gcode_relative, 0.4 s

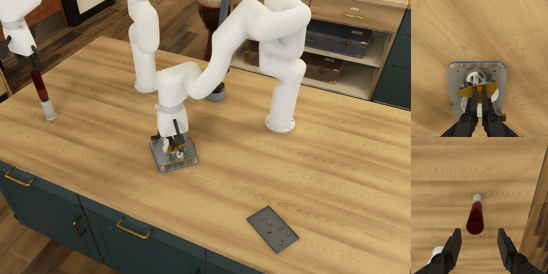R 445 -588 1029, 0 0 -100, 0 -100 0, 60. L 448 37 871, 0 0 -100, 70 -71 0, 7. Camera 1240 533 1739, -67 -31 -68, -43 90 0

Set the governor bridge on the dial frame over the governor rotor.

T2 G91 G1 X-0.1 Y-0.2 Z-7.4 A-0.2 B0.4 C0.0 S0.0
